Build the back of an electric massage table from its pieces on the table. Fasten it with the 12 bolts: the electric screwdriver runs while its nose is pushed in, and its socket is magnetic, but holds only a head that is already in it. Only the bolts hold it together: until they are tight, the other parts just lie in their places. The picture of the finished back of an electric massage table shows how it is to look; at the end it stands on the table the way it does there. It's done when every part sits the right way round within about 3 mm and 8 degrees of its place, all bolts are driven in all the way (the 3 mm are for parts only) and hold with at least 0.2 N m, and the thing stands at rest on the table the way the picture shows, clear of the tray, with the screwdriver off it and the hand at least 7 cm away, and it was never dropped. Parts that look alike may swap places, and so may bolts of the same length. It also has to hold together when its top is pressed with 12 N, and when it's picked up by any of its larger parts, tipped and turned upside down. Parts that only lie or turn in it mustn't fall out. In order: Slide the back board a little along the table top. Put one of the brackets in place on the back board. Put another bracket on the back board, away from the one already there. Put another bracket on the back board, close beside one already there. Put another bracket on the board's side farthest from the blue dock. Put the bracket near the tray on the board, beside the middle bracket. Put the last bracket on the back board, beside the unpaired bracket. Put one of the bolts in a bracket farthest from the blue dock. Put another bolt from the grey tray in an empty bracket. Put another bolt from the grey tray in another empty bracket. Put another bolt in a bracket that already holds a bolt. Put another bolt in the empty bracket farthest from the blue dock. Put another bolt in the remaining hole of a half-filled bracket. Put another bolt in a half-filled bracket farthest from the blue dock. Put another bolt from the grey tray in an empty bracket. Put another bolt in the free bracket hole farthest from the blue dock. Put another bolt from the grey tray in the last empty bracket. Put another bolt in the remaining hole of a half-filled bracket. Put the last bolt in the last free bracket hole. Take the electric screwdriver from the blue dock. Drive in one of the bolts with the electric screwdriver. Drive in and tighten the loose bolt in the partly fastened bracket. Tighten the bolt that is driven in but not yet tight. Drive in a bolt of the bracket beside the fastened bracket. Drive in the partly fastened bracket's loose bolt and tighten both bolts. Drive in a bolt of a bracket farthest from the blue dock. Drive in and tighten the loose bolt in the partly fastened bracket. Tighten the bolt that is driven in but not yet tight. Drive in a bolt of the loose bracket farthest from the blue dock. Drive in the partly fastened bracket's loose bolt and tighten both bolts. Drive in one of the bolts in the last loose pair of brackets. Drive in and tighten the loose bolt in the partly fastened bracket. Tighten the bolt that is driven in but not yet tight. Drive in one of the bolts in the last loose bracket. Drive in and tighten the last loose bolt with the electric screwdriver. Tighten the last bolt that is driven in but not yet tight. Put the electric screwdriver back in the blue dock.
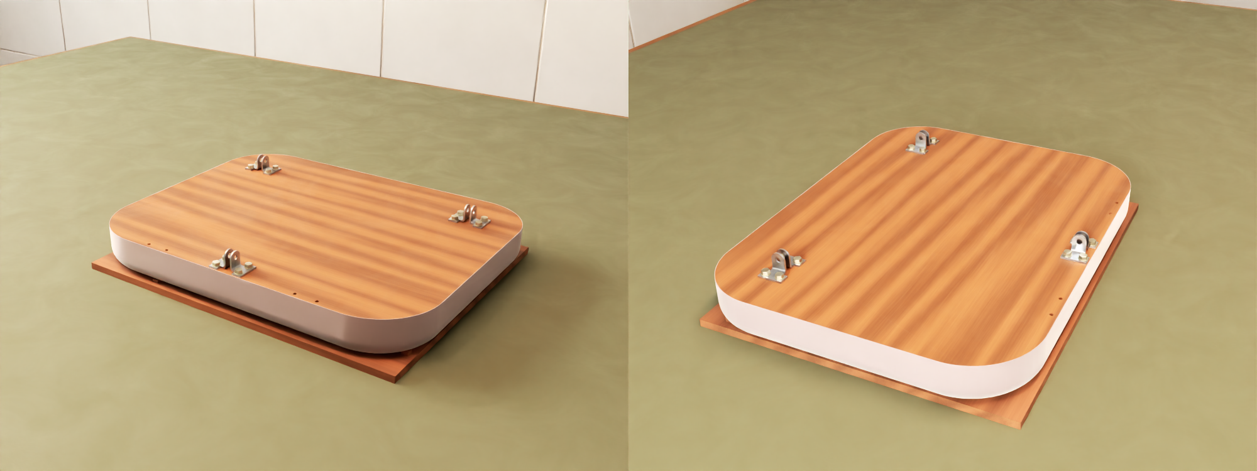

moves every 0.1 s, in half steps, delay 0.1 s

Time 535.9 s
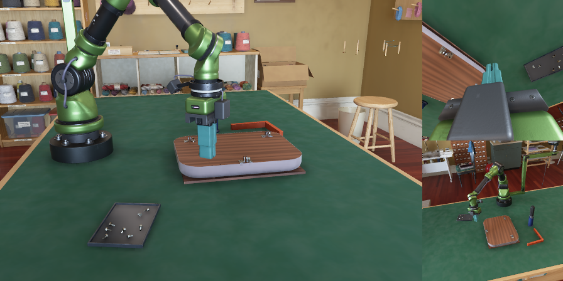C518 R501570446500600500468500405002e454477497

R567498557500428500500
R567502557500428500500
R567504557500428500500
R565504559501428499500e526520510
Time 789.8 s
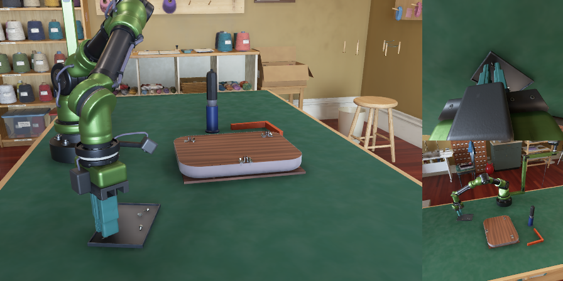C518 R454588398500600500434500575012e458496468

R506508505
R504510504
R501510501
R500508500
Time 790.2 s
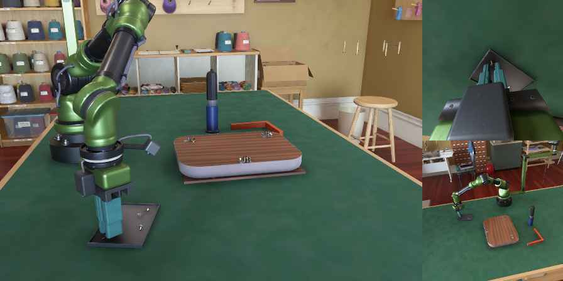C518 R455590399500600500434500575012e458497468

R500508500
R501506499
hold
R500502500
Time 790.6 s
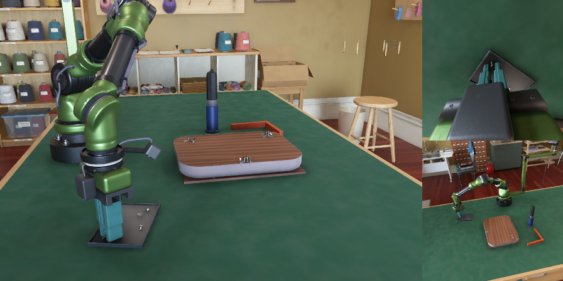C518 R455591399500600500434500575012e459497468

hold
R500504500
R500504500500500500497
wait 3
R501504501500500500497
hold
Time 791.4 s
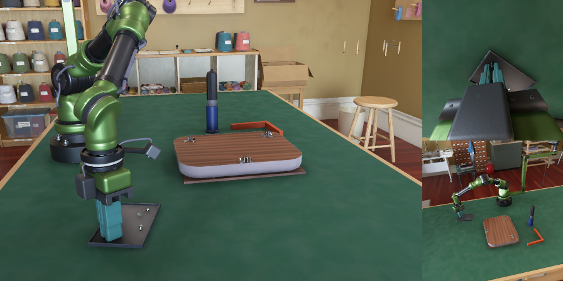C518 R455591399500600500434500575007e459497468

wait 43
R501500501
R501490501
R500476503500504500500
R498462509500512500500e504484520
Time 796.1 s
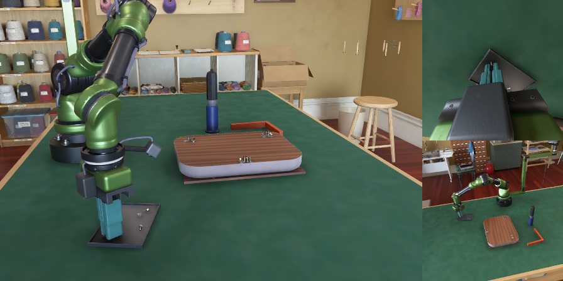C518 R455589399500600500435500576006e459496469

R504456525501528499500
R514454545501546499500
R520458564503558497500
R525464577503562494500
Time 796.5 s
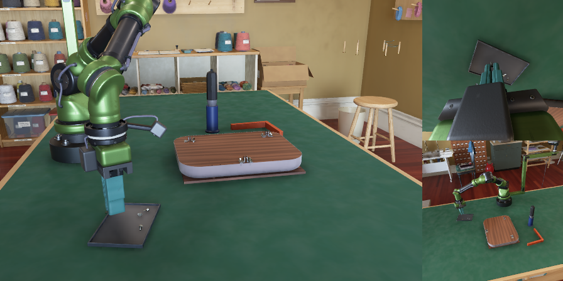C518 R457579408502600501461500592006e461491479

R531472579501564493500
R537478576502564491500
R541482574501562493500
R545484576500560494500
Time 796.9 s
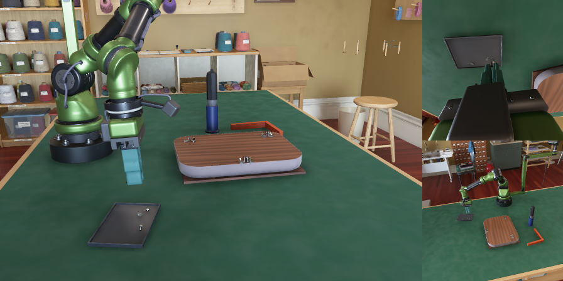C518 R465574425507600499507501600006e464486497

R548488578501558496500e521512597
R548490578501558499500
R548492578503558500500
R548494578501558501500
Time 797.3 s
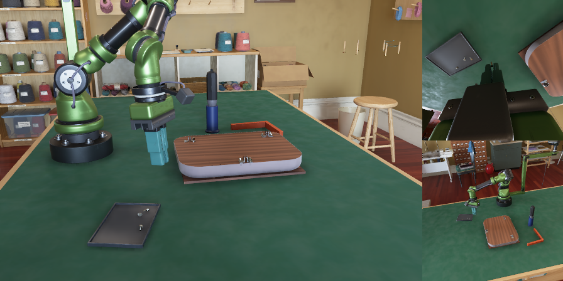C518 R475572442508600496548500588006e468490518

R548500575503558503500
R552506574504558504500
R553508569506560505500
R556508566507558504500
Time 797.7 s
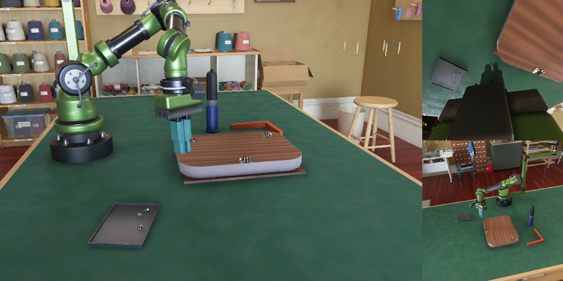C518 R486572457503600495581500559006e470501535

R554512559507554504500
R549518553506550503500
R542522543504542501500
R533522532506532500500
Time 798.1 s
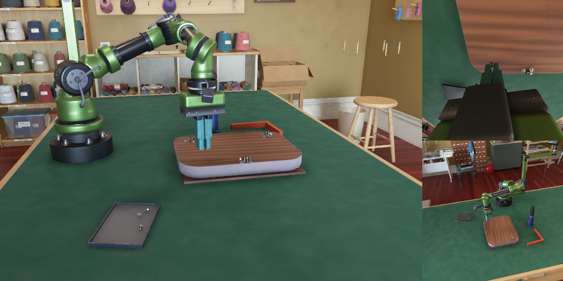C518 R497576469500600499596500526006e472511543

R522522520503520500500
R512520511
R506518505501502499500
R501516501
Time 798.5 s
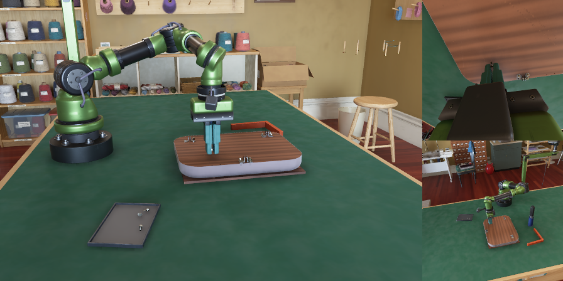C518 R500580472500600500598500517006e473516545

R500512500
R500508500
R500506500
hold
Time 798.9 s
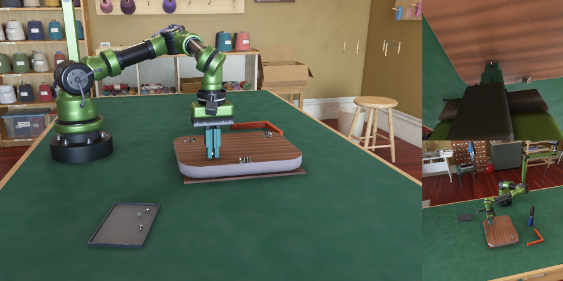C518 R500582472500600500599500517006e473517545

hold
hold
hold
hold
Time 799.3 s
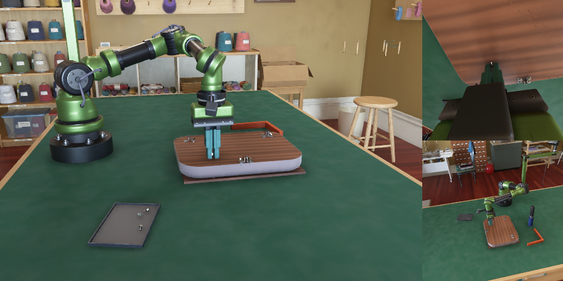C518 R500582472500600500599500517006e473517545

R500500500499500501508
hold
hold
hold
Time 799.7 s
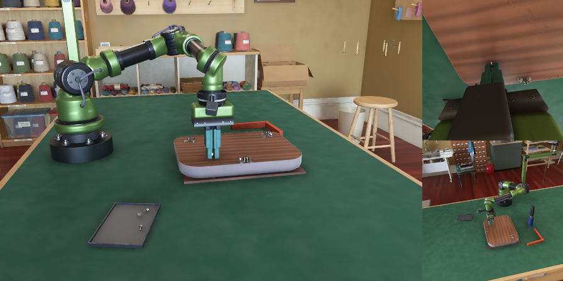C518 R500582472500600500599500517009e473517545

hold
hold
hold
hold
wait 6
